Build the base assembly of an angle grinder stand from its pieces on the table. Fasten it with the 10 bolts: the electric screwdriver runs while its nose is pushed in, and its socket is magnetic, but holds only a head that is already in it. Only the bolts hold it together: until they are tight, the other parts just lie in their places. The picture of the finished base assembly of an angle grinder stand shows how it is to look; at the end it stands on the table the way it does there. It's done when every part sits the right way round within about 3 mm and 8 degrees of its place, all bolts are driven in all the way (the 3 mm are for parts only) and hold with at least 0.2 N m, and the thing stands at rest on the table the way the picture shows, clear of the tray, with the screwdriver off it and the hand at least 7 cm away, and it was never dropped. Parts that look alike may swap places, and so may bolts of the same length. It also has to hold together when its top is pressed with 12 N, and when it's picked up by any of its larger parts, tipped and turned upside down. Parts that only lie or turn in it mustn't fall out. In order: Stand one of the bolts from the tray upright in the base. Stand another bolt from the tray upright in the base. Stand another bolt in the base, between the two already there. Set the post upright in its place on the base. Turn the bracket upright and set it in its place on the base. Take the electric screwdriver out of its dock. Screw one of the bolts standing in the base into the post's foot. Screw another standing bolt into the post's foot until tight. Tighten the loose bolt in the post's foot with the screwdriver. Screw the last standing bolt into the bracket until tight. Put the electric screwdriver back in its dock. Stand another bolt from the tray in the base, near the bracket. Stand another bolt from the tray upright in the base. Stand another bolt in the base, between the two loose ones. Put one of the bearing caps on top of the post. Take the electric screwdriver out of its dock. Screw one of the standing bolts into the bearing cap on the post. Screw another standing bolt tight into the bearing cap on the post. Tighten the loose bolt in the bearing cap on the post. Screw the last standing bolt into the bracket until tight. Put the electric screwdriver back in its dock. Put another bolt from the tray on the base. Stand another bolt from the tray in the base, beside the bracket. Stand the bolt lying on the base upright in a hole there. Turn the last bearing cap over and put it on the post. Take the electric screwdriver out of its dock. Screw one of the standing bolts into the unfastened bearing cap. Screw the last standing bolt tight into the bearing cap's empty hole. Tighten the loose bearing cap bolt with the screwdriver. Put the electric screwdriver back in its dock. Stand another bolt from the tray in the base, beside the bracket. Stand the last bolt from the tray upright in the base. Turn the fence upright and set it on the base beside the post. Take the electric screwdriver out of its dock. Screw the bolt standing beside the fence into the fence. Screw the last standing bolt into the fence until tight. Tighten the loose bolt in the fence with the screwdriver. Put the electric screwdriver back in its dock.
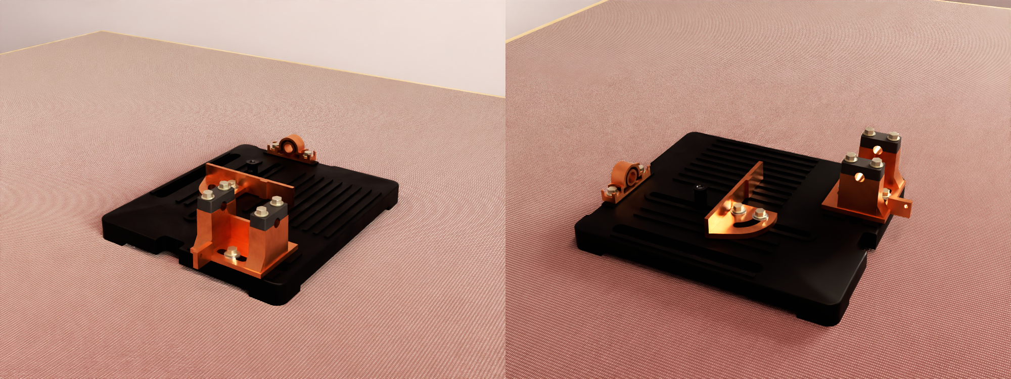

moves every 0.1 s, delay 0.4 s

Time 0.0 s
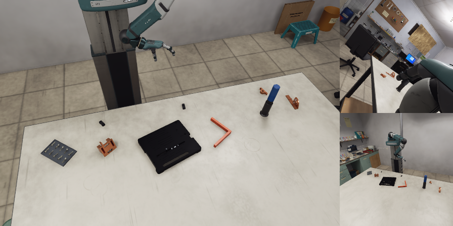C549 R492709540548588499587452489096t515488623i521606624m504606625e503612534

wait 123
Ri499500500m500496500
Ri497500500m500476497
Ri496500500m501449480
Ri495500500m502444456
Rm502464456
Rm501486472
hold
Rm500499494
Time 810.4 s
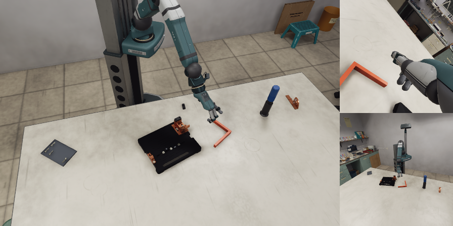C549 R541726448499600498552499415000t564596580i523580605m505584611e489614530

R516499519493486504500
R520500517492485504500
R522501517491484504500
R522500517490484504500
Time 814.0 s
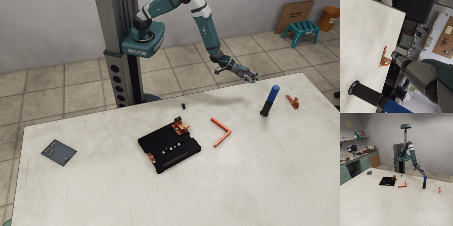C549 R612726493535543417592500539000t564596580i523580605m505584611e523629547

R529503485
R520501491
R511500496
hold
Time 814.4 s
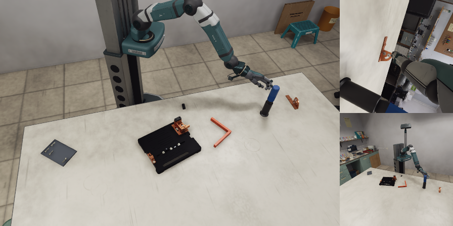C549 R629729483534544417592501538000t564596580i523580605m505584611e530643543

hold
hold
hold
hold
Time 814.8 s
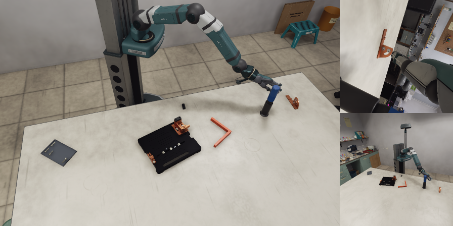C549 R637729479534544417593500538000t564596580i523580605m505584611e532648542

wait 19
R499500497
R497500491500501500500
R495501484500502500500
R494501478500503500500
R494501475500504500500
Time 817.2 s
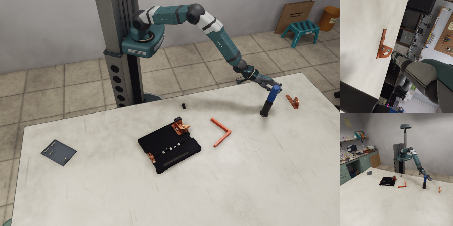C549 R637729479534544417593500538000t564596580i523580605m505584611e532648542

R494500475500504500500
R495499478500503500500
R496500481500502500500
R497499486500502500500
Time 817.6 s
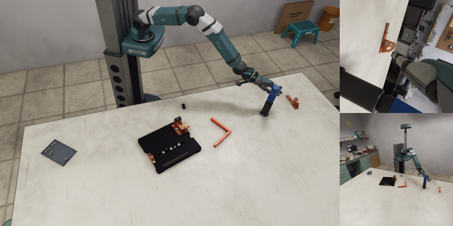C549 R634730471531544415594500534000t564596580i523580605m505584611e531650539

R498500492
R499500497
hold
R500500499
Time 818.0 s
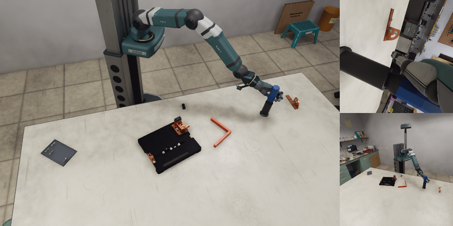C549 R633730463528544414595500531000t564596580i523580605m505584611e530653536

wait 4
Ri500487493m500486492
hold
R500500499i499488492m500486492
Ri500501500m500488490
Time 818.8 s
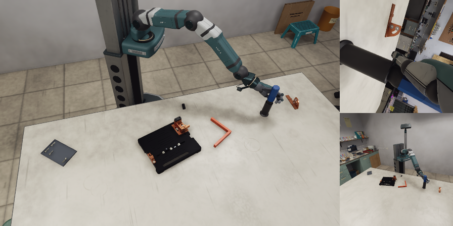C549 R632730462527544414595500530000t564596580i523580605m505584611e530653536

R499500499i500502501m500490490
Rm500491489
Rm500493489
Ri500496498m500498498
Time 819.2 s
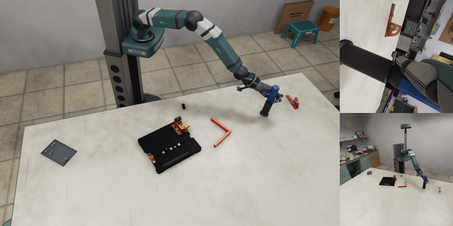C549 R633730462527544414595500530000t564596579i522569599m505567601e530653536

Ri500495497m500498497
Ri500494496m500497496
Ri500493495m500496494
Ri499492494m500496493
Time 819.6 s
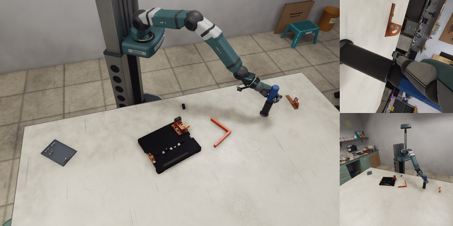C549 R632730462527544414595500530000t564597579i523571600m505558591e530653536

Ri499492494m500496493
hold
Rm500497494
R501501501i500494494m500497494
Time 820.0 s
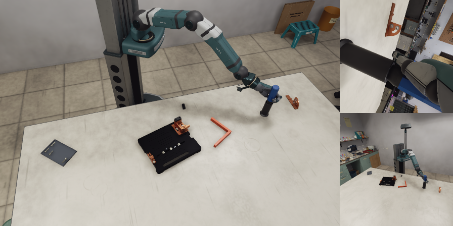C549 R633730462527544414595500530000t564597578i522566597m505555590e530653536

R502501501m500497493
R503501501m500497493
Ri501494495m500497493
R502500500m500497493
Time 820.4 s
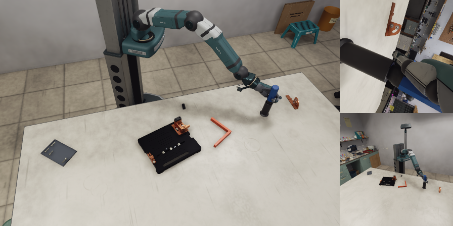C549 R633730461527544414595500530000t564597578i522563596m505553589e530654535

R503500500i500495495m500497493
R503500500i500495494m500497493
R503501500i500495494m500497493
R503501499i500495494m500498492
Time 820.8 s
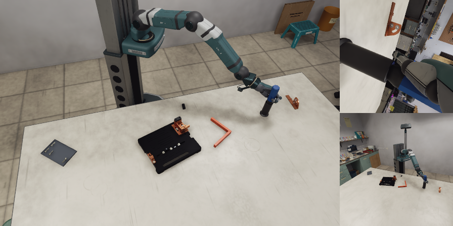C549 R633730461527544414595500530000t564597578i522560596m505550587e530655535

Ri500495494m500498492
R502500499i500495494m500498492
R503500499m500498492
R503500499i499496494
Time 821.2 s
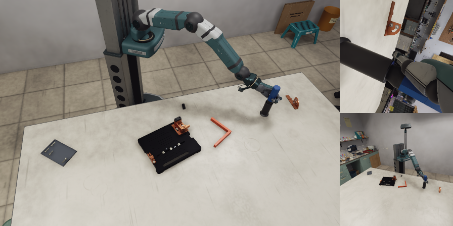C549 R634730461527544414595500530000t563597579i522556594m505546585e530656535

R504500498i501496494m500499492
R504500498i501496494m500499492
R503500498i500496494m500499492
Ri500496494m500499491
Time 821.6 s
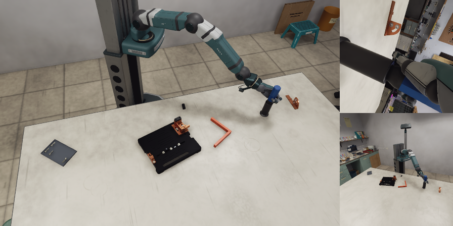C549 R635730461527543414595500530000t564597579i521552592m505543582e531657535

Ri500496494
Ri500496493m500500491
R501499497i500496493m500500491
Rm500500491
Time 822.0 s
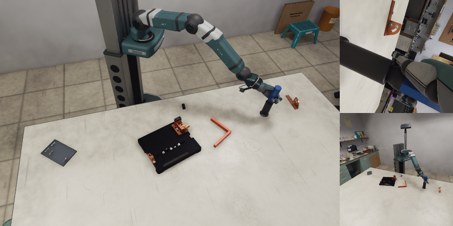C549 R636730461528543414595500531000t564596579i522549591m505540580e531658535

Ri500496493m500500491
Ri500497493m500501491
Ri500497492m500501490
Ri500497492m500501490
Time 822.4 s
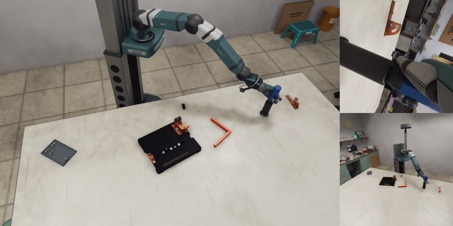C549 R636730461528543414595500531000t564596579i521546590m505537578e531658535

R500495498
R500488499i500497492m500501490
R500476500i500497492
R500466501
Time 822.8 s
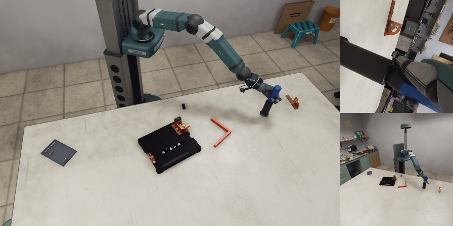C549 R636730461528543414595500531000t564596579i521544589m505535576e531658535

R500462501i500497492m500501490
R500462501
R500462501i500497492
R499463501i500498491m499502490
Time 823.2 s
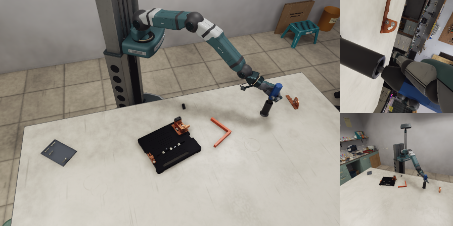C549 R636722460527543414595500530000t564596579i521542588m506534575e530652536

R500469500i500498491m499502490
R500477500i500498491m500502489
R500486500i500498491
hold
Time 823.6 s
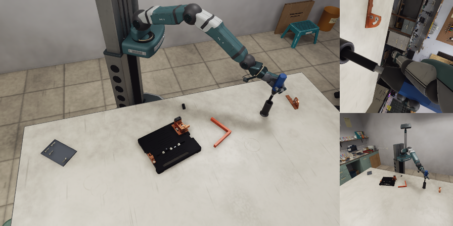C549 R636705460527543414595500530000t564596579i521540587m505532574e527643538

Ri500498491m500503489
hold
hold
R500499501501500500500i500498491m499503489
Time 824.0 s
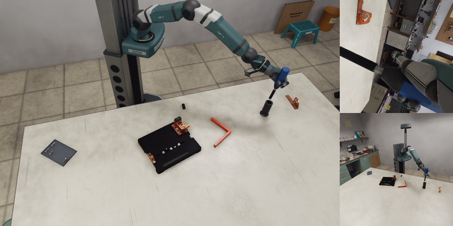C549 R636701460527543414595500530000t564596579i521539586m506531573e526640538

hold
hold
Ri501498490m500503489
hold
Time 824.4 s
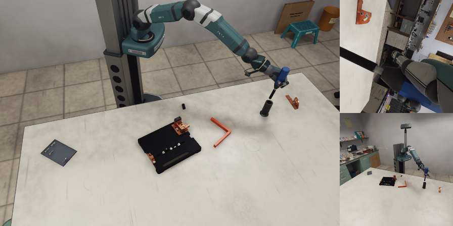C549 R636701460527544414595500530000t564596579i521539586m506531572e526641538

hold
hold
hold
Ri500498490
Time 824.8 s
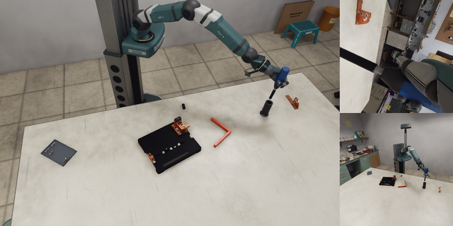C549 R636701460527544414595500530000t564596579i521537585m506530571e526641538

hold
Rm499503489
hold
Ri500499490
Rm500504489
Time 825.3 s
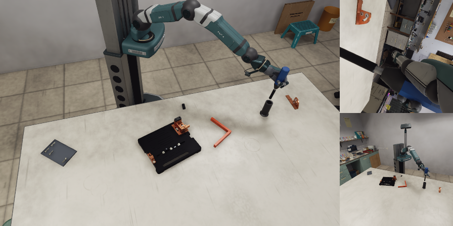C549 R636701460527544414595500530000t564596579i521537585m506530571e526641538

hold
hold
hold
hold
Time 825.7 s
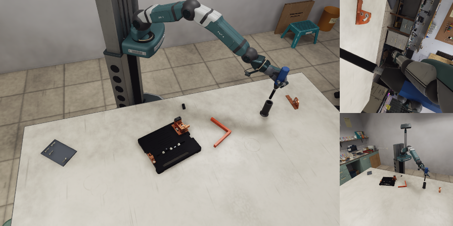C549 R636701460527544414595500530000t564596579i521536584m506529570e526641538

hold
R497499498
R493499493501501500500
R484499484501503500500
R475499475500505500500
R467499470500506500500
R463500468500506500500
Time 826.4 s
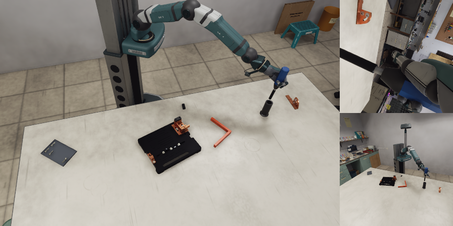C549 R635701459527544414596500529000t564596579i521536584m506529570e525640538

R461500468500507500500
R459500468500507500500
R459499468500507500500
R459500470501507501500
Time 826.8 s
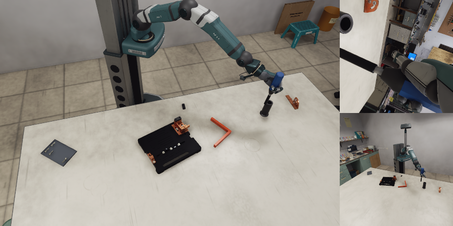C549 R621701446519543412598500521000t564596579i521536584m506529570e521637534

R458499471500507500500
R456500472500507500500
R455500473500507500500
R456499475500507500500
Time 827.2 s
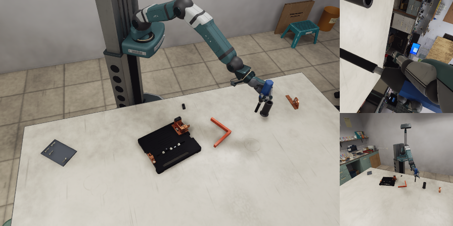C549 R606701435511543410599500513000t564596579i521536584m506529570e515634530

R455500477500507500500
R454501478500507500500i501499490
R453501478501507500500
R454500479501507500500
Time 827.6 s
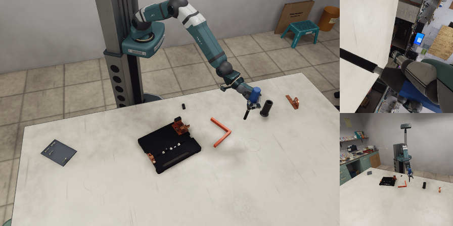C549 R586702423502542409600499502000t564596579i521536584m506529569e508630526

R454499481500507500500
R454499483500507501500
R454499484500507500500m499504489
R455500485500507500500
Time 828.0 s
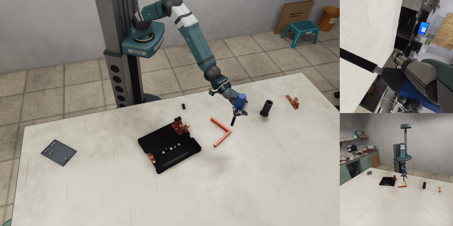C549 R569702415494542409600499493000t564597579i521536584m506529569e501628523

R455500486500507500500i500499490
R455500487500507500500
R454500489500507500500
R454499490500507500500i500499490m500504489
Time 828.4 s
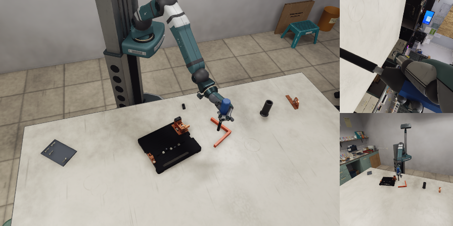C549 R551702409485541410599499483000t564597579i521536584m505529569e494625521

R454499491501507500500
R454501492501507500500
R454501493500507500500
R454500495500507500500i501499490
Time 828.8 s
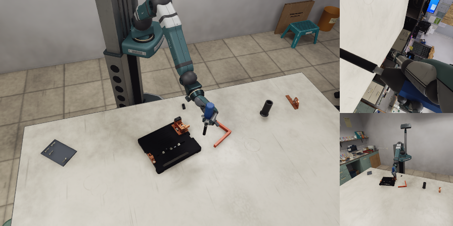C549 R532703404476540412596499474000t564597579i521535583m505528569e488623520

R455499496500507500500
R455501498500507501500
R461506499500506501500
R472512500500504500500
